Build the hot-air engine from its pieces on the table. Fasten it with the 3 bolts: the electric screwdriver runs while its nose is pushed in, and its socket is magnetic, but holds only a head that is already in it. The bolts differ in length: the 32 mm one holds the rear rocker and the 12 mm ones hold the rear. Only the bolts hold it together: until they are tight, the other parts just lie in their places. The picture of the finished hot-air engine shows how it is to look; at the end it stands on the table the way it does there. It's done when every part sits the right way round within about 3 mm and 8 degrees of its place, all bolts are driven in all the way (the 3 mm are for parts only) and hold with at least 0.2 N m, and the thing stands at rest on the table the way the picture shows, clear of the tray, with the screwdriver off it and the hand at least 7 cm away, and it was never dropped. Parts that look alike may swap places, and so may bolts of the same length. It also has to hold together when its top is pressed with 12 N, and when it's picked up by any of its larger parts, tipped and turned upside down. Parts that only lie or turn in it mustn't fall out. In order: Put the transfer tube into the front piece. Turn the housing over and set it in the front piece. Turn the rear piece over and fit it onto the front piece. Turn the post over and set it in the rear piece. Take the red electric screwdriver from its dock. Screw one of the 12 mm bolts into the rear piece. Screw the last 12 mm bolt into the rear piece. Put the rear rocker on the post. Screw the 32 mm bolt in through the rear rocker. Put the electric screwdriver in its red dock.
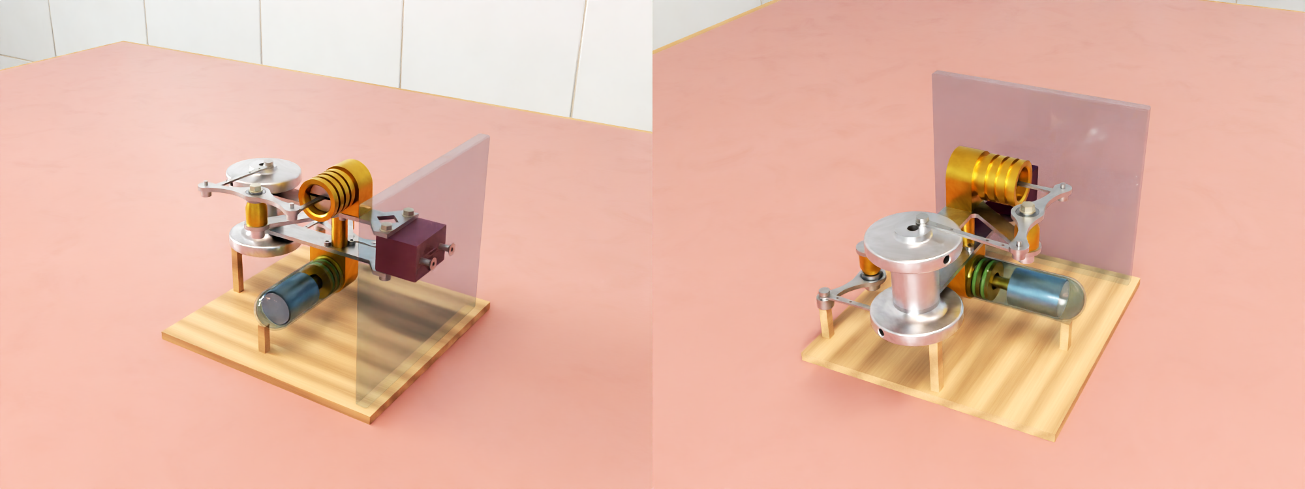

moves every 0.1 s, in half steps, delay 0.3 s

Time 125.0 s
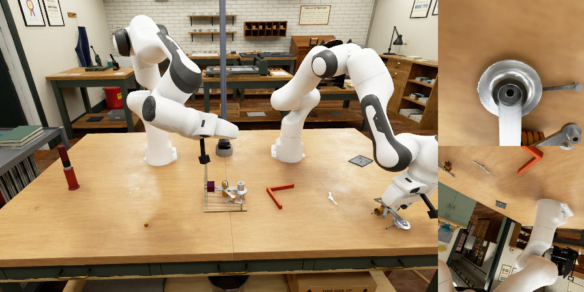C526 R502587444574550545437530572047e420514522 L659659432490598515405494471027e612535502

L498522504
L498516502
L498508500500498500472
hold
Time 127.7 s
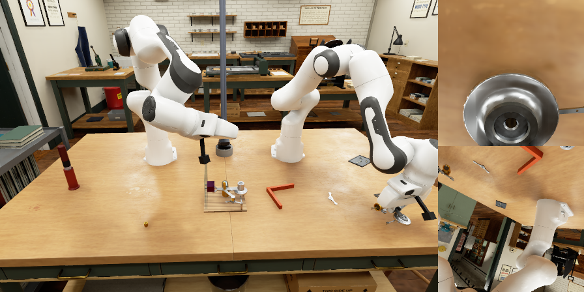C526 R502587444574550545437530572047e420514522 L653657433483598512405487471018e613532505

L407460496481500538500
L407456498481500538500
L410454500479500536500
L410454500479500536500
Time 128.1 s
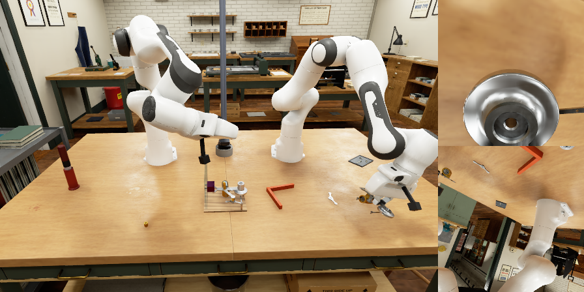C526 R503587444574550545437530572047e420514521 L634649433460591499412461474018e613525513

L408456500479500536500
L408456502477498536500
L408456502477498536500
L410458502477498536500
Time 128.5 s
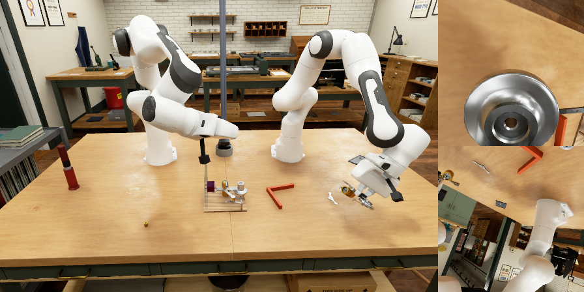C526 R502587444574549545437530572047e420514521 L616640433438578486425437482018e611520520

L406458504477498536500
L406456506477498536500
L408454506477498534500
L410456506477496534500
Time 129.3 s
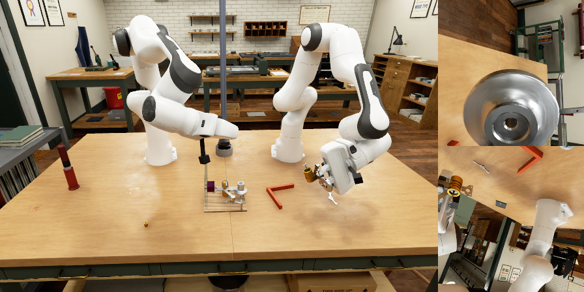C526 R502587444574550545437530572047e420514521 L575622435411529464466406509018e605514527

L413456516477494534500
L415456519477494534500
L416458521475492534500
L418460523475492534500
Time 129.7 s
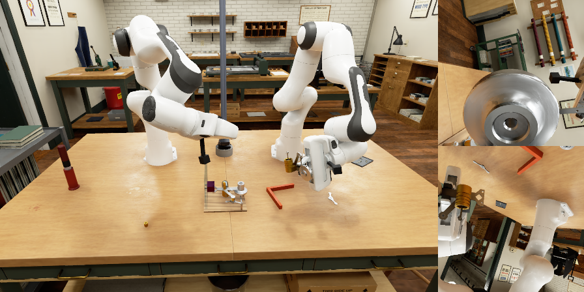C526 R502587444574550545437530572047e420514522 L557613438410500457488404524018e602513528

L418458527477492534500
L424456529479492532500
L424458529479492530500
L432464522480492528500
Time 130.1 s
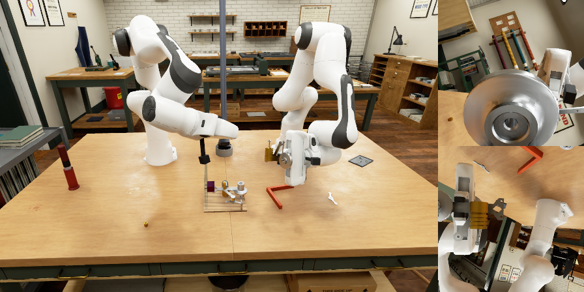C526 R503587444574550545437530572047e420514522 L542605443414475455506408539018e600514525

L437468516484494523500
L448470501489496515500
L453470488
L460474483498500502500
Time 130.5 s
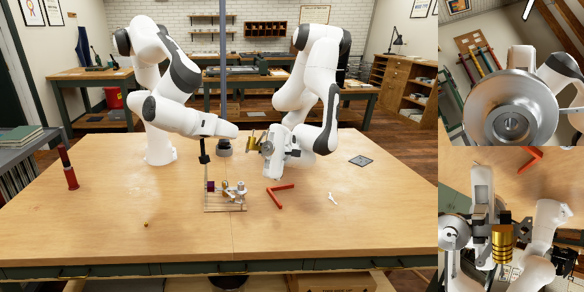C526 R503587444574550545437530572047e420514522 L526597447425452455521418552018e598517520

L469480487
L481488492
hold
hold
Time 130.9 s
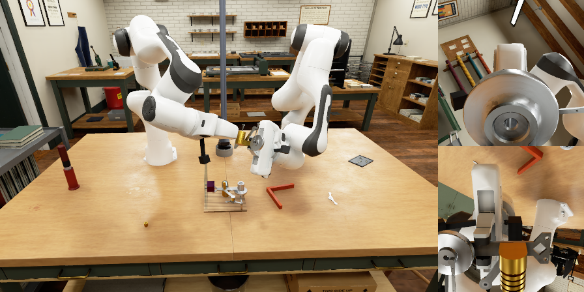C526 R502587444574550545437530572047e420514522 L519592445426450456523419554018e595517520

hold
hold
hold
hold
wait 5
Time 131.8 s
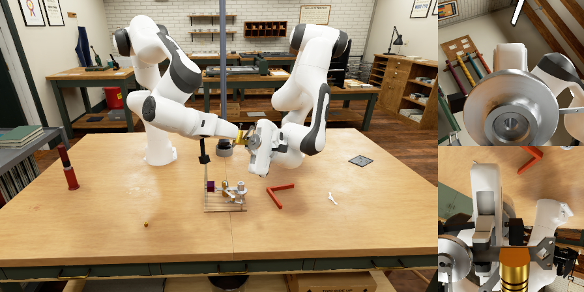C526 R502587444574550545437530572047e420514522 L518592444426450455523419554018e595517520

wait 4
R502500500
R511506507
R519514514
R526520520498500502500
R526522520
R524518518
R519514512
R515512511
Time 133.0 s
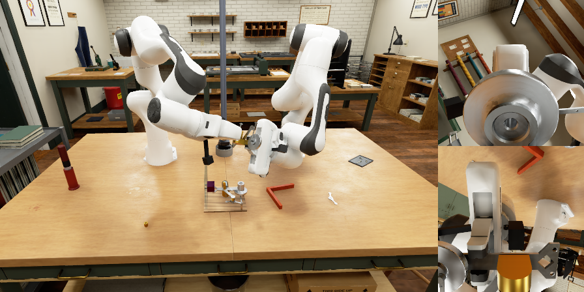C526 R507591447574550545436530571047e421514522 L518592444426450455523419554018e595517520

R513510511
R511506507
R506504503500500500460
R502502502500500500460
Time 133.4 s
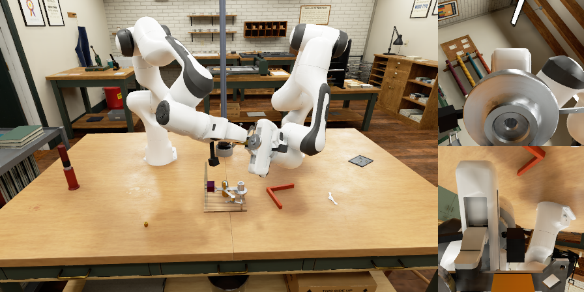C526 R510593449574551545436530571047e422514522 L518592444426450455523419554018e595517520

R502500502500500500460
R502498500500500500467
hold
hold
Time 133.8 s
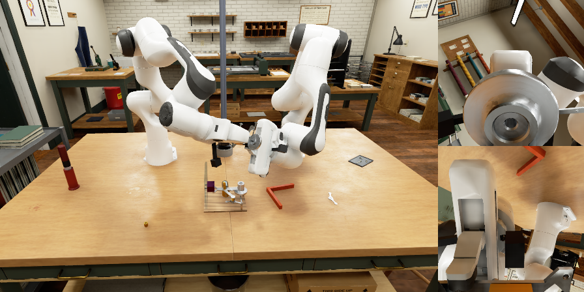C526 R512594450574551545437530571031e422514522 L519592444426450456523419554018e595517520

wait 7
L500500500500500500514
L500500500500500500510
hold
hold
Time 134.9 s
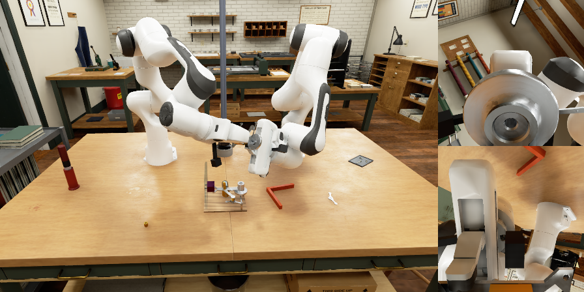C526 R512594450574551545436529571031e422514522 L519592444426450456523419554021e595517520

hold
hold
hold
hold
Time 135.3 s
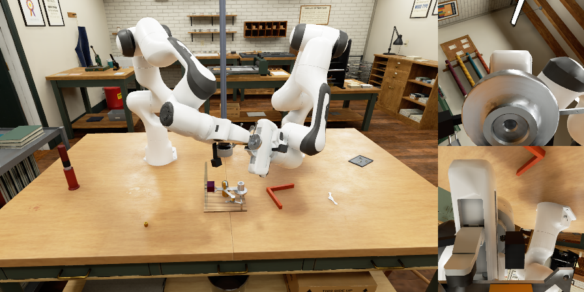C526 R512594450574551545436529571031e422515522 L519592444426450455523419554028e595517520

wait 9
R498498500 L500502500
R490492495 L511508507
R477486488498500500500 L526518518
R475496490492498503500 L538524523
R480514502485492509500 L544528522502500498500
R489530513477488514500 L554526515505500490500
R491538517471486517500 L565520504510500481500
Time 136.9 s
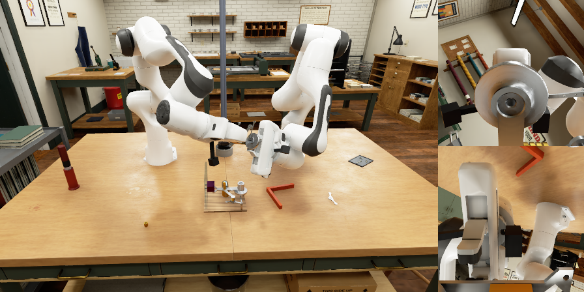C526 R508593449572554544435531570031e422514523 L524596448426450455522418553028e596517520

R490542519472484519500 L572514494516500473500
R488544521470484521500 L573514488519500468500
R490542519470484521500 L575512485521500466500
R492544521470484521500 L575512485521500464500
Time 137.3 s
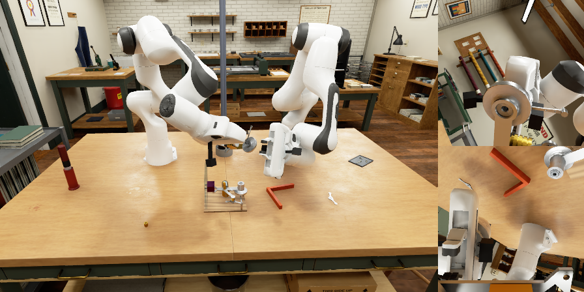C526 R506600452562567540426534558031e423513526 L536600449421463452512413547028e597513527

R492544521472484521500 L575510485521500464500
R490544521472482521500 L573512488521500464500
R490544521474482522500 L573512490521500466500
R490542521474480522500 L574510492521500466500
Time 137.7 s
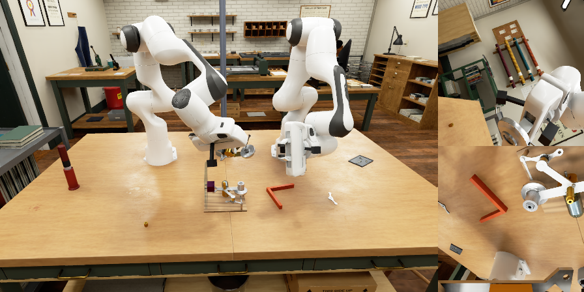C526 R504610456547583531415532542031e425511530 L551602446415490449490406534028e594508540

R490542521476480522500 L574510494521500464500
R490544519476480524500 L574510496521500464500
R489544517478480524500 L574510496521500464500
R491542517478478524500 L576510497519500464500
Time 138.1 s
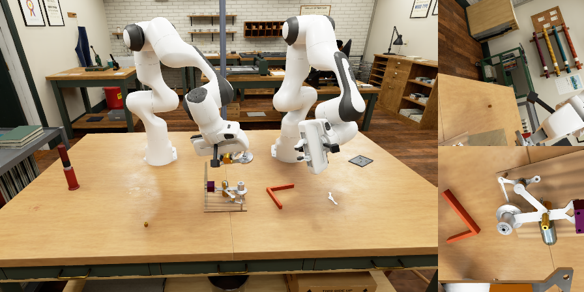C526 R502619460528594520406523524031e426511532 L567605444416519449467408520028e591506548

R491540517478480522500 L578510499519502464500
R494540519480482520500 L580512501521502466500
R493540517485484515500 L581512503521500466500
R493540511489488513500 L579514503521500466500
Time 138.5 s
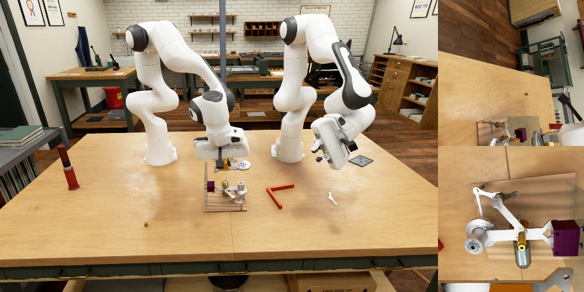C526 R500628463509599508401509507031e429511532 L583607444424546454445417507028e590506552

R494536505 L575514507521500464500
R498530504498498502500 L575514511521500464500
R498516500 L573512514521500464500
L576512515521500466500
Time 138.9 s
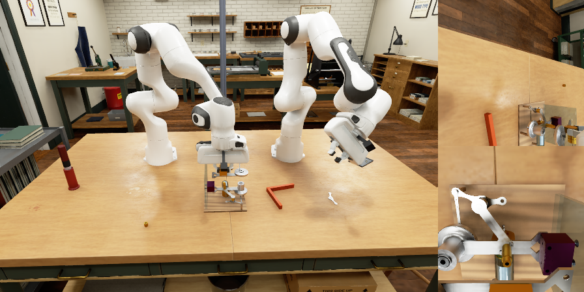C526 R498636466499600500400499498031e431513529 L600610445438569463427432495028e591506552

R500498498 L574510518521502466500
L574510520523502466500
L572510522523500464500
L571512526521500464500
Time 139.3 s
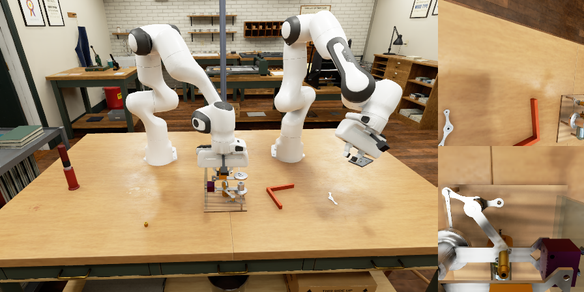C526 R498639466499600500400499498031e432514527 L617612449460589476411456486028e591506552

L569512528519502466500
R500498500500500498500 L567512526519502468500
L558510523518500472500
L548508518516500477500
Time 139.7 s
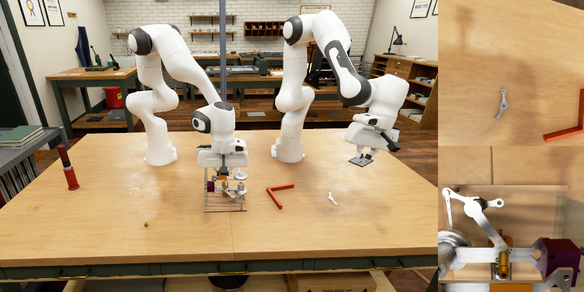C526 R498639466499600500400499498031e432514527 L632614454483598489403482482028e592506551

L533506513513500483500
L523506510507502489500
L512504505503502494500
L504502502
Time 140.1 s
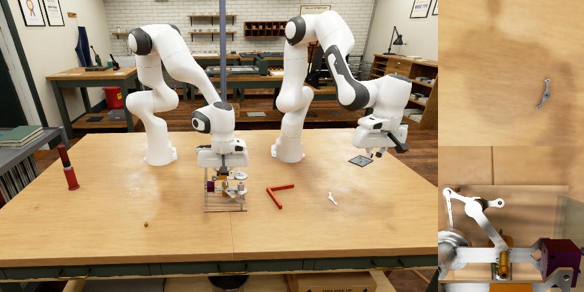C526 R498639466499600500400499498031e431514527 L641615457497600499402497480028e594506550

hold
hold
hold
hold
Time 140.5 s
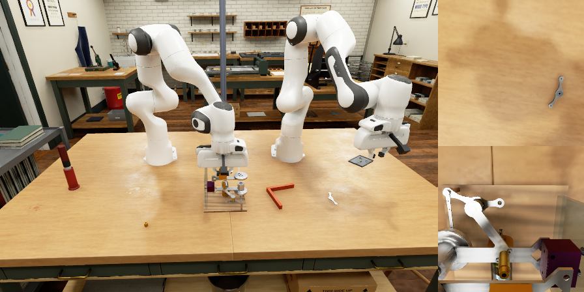C526 R498639466499600500400499498031e431514527 L643616458500600500402500481028e595506550

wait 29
R502500500
R502506500
R500510500
R500510500
R500508502
R502508502
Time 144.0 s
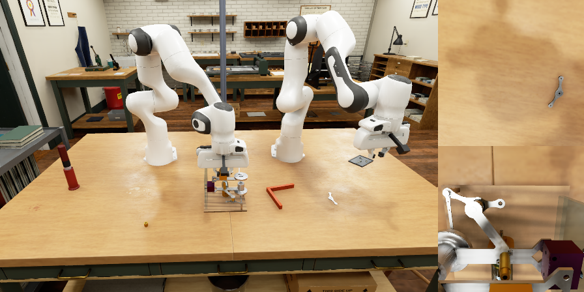C526 R498640466499600500400499498031e432514526 L643616458500600500402500481028e595506550

R502506500
hold
hold
hold
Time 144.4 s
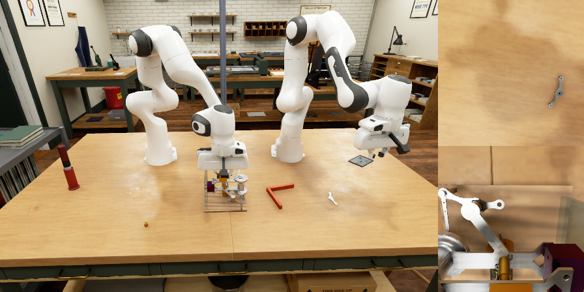C526 R498642466499600500400499498031e433515525 L643616458500600500402500481028e594506550

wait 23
R498498500
R498500500
R500502500
R500504500
hold
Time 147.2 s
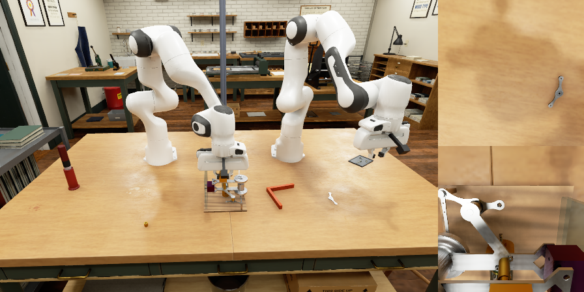C526 R498642466499600500400499498031e432515525 L643616458500600500402500481028e595506550

R500502500
hold
hold
hold
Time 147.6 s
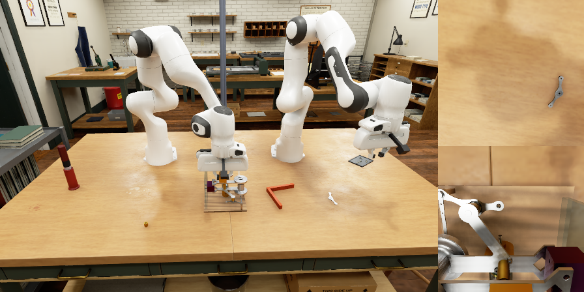C526 R498643466499600500400499498031e433515524 L643616458500600500402500481028e595506550

hold
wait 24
R502498500
R504500502
R502502502
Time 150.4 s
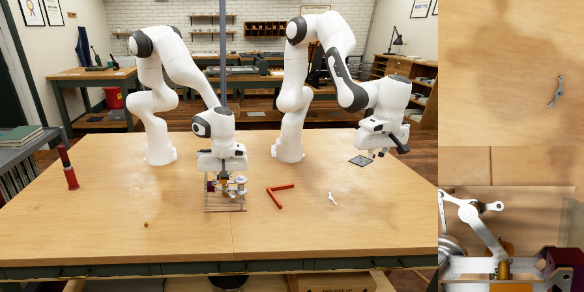C526 R498643466499600500400499498031e433516524 L643616458500600500402500481028e595506550

R500504500
R500504500
R500504500
hold
